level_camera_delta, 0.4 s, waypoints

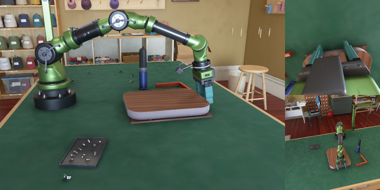R 249 342 989, 17 98 3, 17 0 -98, 70. Camera 375, 0 32 95, 100 1 0

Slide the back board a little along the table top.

R479500496500500501500
